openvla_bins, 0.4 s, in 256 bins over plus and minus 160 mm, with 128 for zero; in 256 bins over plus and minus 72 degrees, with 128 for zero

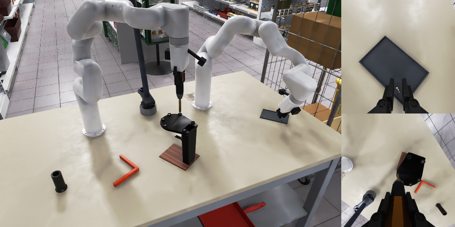R 38 -148 1075, 3 83 56, -33 53 -78, 30. L 619 2 1430, -9 52 85, 97 -16 20, 16. Camera 856, -3 -83 -55

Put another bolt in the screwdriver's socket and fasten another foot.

127 129 129 128 128 128 58 128 137 131 139 126 130 44
